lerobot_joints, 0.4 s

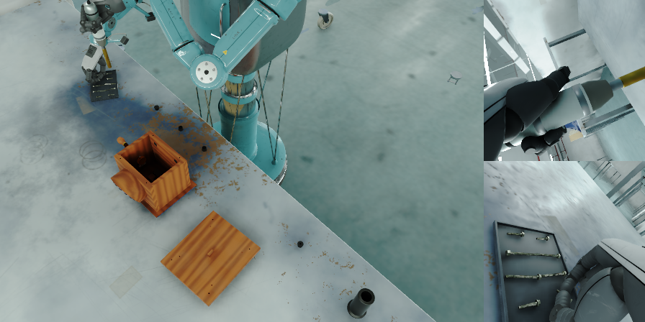R joints -1 38 -14 103 30 -46 6, 423 -305 3, 4 1 -100, 97 24 4, 0, tips 18 41 105, 19 54 107, 7 45 63. L joints 55 -2 -62 116 -18 -95 -20, 501 -34 382, 82 43 -38, -50 86 -9, 0, tips 64 -96 78, 21 -30 76, 5 -29 64. Torso joints 346. Base. Camera 800 882 1042, -40 -43 -80, -74 67 1
{"right_j1.pos": -1.5, "right_j2.pos": 37.9, "right_j3.pos": -14.0, "right_j4.pos": 102.7, "right_j5.pos": 30.4, "right_j6.pos": -46.2, "right_j7.pos": 6.4, "right_grip.pos": 0, "right_thumb_x.pos": 18.2, "right_thumb_y.pos": 40.7, "right_thumb_z.pos": 104.9, "right_index_x.pos": 19.0, "right_index_y.pos": 53.7, "right_index_z.pos": 106.5, "right_middle_x.pos": 6.5, "right_middle_y.pos": 44.9, "right_middle_z.pos": 62.7, "left_j1.pos": 55.1, "left_j2.pos": -1.8, "left_j3.pos": -62.2, "left_j4.pos": 115.7, "left_j5.pos": -18.3, "left_j6.pos": -95.3, "left_j7.pos": -20.2, "left_grip.pos": 0, "left_thumb_x.pos": 63.6, "left_thumb_y.pos": -96.5, "left_thumb_z.pos": 78.4, "left_index_x.pos": 20.8, "left_index_y.pos": -29.6, "left_index_z.pos": 75.8, "left_middle_x.pos": 4.9, "left_middle_y.pos": -29.2, "left_middle_z.pos": 63.6, "t1.pos": 346.3, "forward.pos": 0.0, "left.pos": 0.0, "turn_left.pos": 0.0}

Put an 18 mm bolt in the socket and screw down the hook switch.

{"right_j1.pos": -1.7, "right_j2.pos": 38.8, "right_j3.pos": -13.1, "right_j4.pos": 105.3, "right_j5.pos": 30.7, "right_j6.pos": -48.3, "right_j7.pos": 7.5, "right_grip.pos": 0, "right_thumb_x.pos": 18.2, "right_thumb_y.pos": 43.2, "right_thumb_z.pos": 103.9, "right_index_x.pos": 19.1, "right_index_y.pos": 51.2, "right_index_z.pos": 105.0, "right_middle_x.pos": 6.5, "right_middle_y.pos": 44.3, "right_middle_z.pos": 62.9, "left_j1.pos": 55.1, "left_j2.pos": -1.9, "left_j3.pos": -62.0, "left_j4.pos": 115.8, "left_j5.pos": -18.1, "left_j6.pos": -95.5, "left_j7.pos": -20.3, "left_grip.pos": 0, "left_thumb_x.pos": 64.2, "left_thumb_y.pos": -95.5, "left_thumb_z.pos": 79.4, "left_index_x.pos": 21.3, "left_index_y.pos": -30.3, "left_index_z.pos": 67.9, "left_middle_x.pos": 4.8, "left_middle_y.pos": -34.3, "left_middle_z.pos": 58.0, "t1.pos": 346.4, "forward.pos": 0.0, "left.pos": 0.0, "turn_left.pos": 0.0}
